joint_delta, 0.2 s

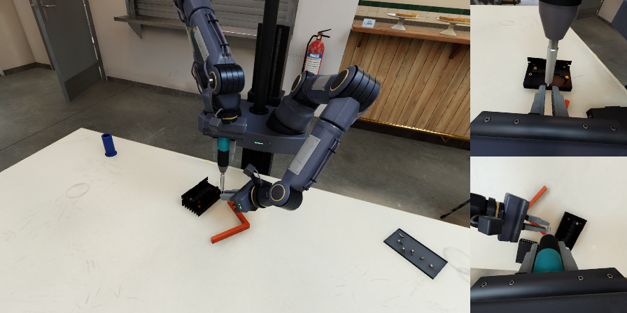R joints -32 43 0 89 -21 59 35, 460 16 991, 3 0 -100, 16 -99 0, 33. L joints 12 64 7 85 32 58 44, 467 32 847, -26 -82 -52, -95 30 0, 11. Torso joints 542. Base. Camera 1037 223 1420, -78 -24 -57, -33 94 6

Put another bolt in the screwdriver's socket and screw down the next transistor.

R510467482529506497526467 L499500500500500500500500 B500500500
